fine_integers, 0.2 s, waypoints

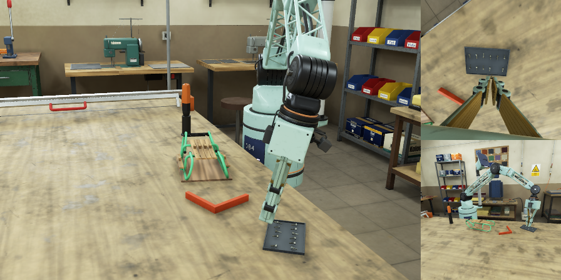R 762 625 72, 12 -18 -98, 86 52 1, 6. Base. Camera 1497 1235 547, -64 -71 -30, -75 66 1
76205,62543,7161,14491,25594,-1513,575,0,0,0

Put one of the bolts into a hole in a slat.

75120,59745,8644,15986,24037,-2484,0,-1,0,0
